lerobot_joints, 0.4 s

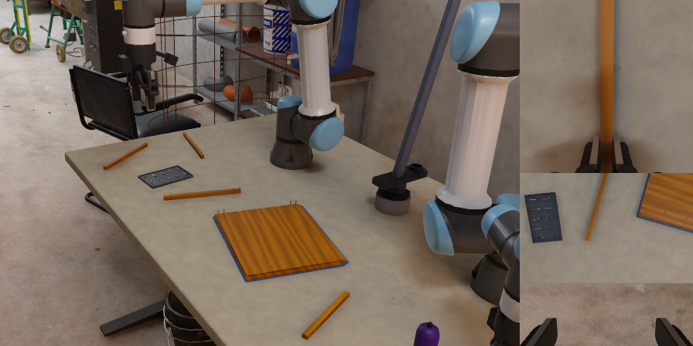R joints -2 11 80 91 90 -2, 635 -308 1094, 0 0 -100, 0 100 0, 85. L joints -57 -4 147 143 90 15, 342 609 793, 0 0 -100, 95 -30 0, 10. Camera 1157 989 1547, -51 -75 -43, -83 55 4
{"right_j1.pos": -2.4, "right_j2.pos": 10.6, "right_j3.pos": 80.4, "right_j4.pos": 91.0, "right_j5.pos": 90.0, "right_j6.pos": -2.4, "right_grip.pos": 100, "left_j1.pos": -57.2, "left_j2.pos": -3.5, "left_j3.pos": 146.7, "left_j4.pos": 143.2, "left_j5.pos": 90.0, "left_j6.pos": 15.4, "left_grip.pos": 11}

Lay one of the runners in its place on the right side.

{"right_j1.pos": -2.4, "right_j2.pos": 10.6, "right_j3.pos": 80.4, "right_j4.pos": 91.0, "right_j5.pos": 90.0, "right_j6.pos": -2.4, "right_grip.pos": 100, "left_j1.pos": -51.7, "left_j2.pos": -11.6, "left_j3.pos": 146.1, "left_j4.pos": 134.3, "left_j5.pos": 90.3, "left_j6.pos": 13.8, "left_grip.pos": 0}
